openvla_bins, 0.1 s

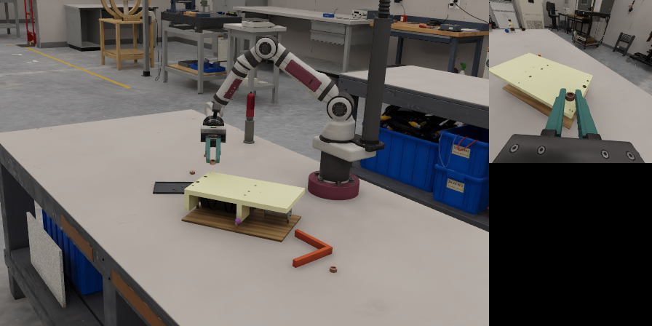R -97 -13 1761, 3 68 -73, -100 -2 -6, 18. Camera 699, 4 -95 -32

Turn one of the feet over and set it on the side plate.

128 131 131 117 128 127 2
